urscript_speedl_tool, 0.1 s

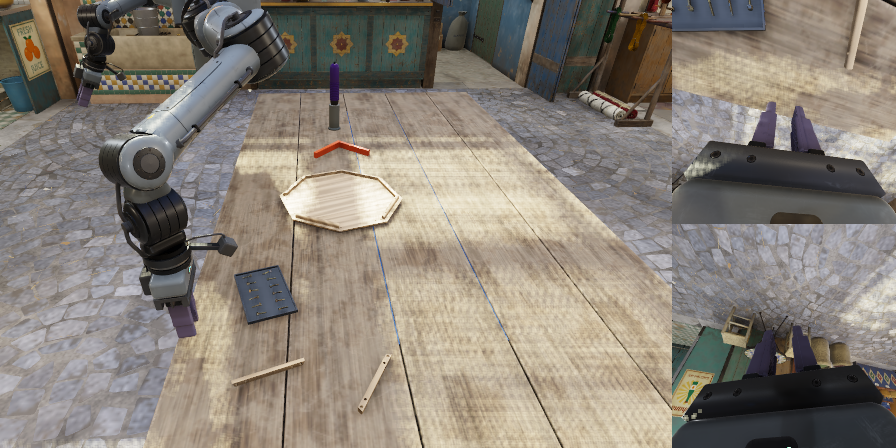R -860 460 1494, -49 87 -6, 47 20 -86, 26. L -243 534 529, 4 100 -2, 16 -3 -99, 24. Base. Camera 595, 0 54 84, 100 -1 0

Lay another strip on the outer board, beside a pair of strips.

speedl(in_tool([0.000, 0.000, 0.000, 0.00, 0.00, 0.00]), a=5) # right
rq_move(185) # right
speedl(in_tool([0.225, -0.040, 0.021, 0.06, -0.05, -0.54]), a=5) # left
rq_move(189) # left
set_base([0.000, 0.000, 0.00])
